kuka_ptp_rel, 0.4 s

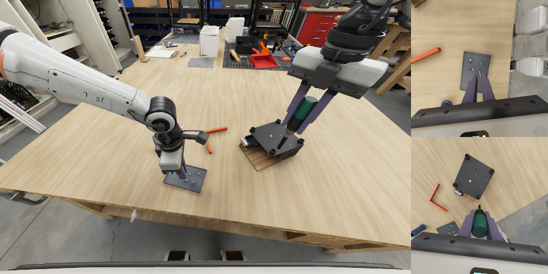R joints 108 52 -84 107 -73 105 107, 416 -237 255, 1 0 -100, -75 -67 -1, 30. L joints 119 19 -130 115 -73 50 -9, 376 78 62, 0 -5 -100, -100 -2 0, 12. Torso joints 297. Base. Head 0 48. Camera 149 -1 504, 67 0 -74, 0 -100 0

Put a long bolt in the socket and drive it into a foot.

R: PTP_REL {A1 1.51, A2 1.05, A3 1.43, A4 4.51, A5 3.02, A6 0.81, A7 4.23}
R: GRIP(0.0)
L: PTP_REL {A1 -3.35, A2 0.00, A3 0.72, A4 -0.13, A5 -4.71, A6 2.19, A7 3.64}
SET_torso({t1 -1.2})
